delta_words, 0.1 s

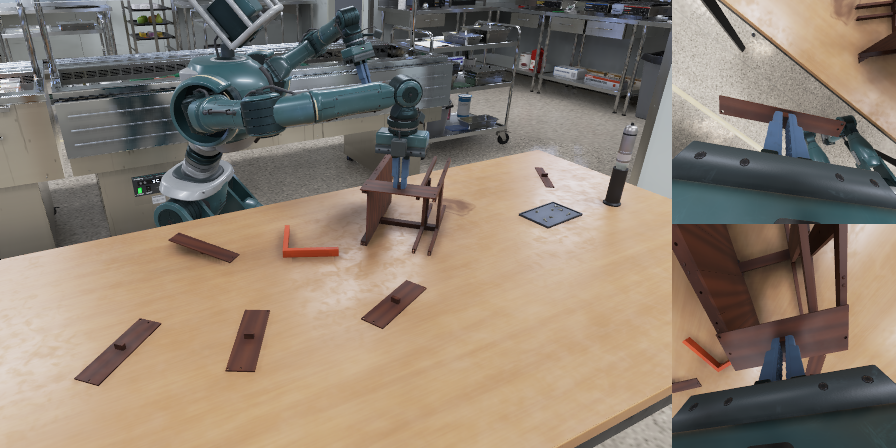R 147 450 1103, 1 100 0, 95 -1 -31, 7. L 100 349 1707, 30 94 -18, -61 5 -79, 7. Base. Camera 621, 0 45 89, 100 0 0

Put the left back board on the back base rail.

R down 3 close 6 L right 0 close 7 B500500500
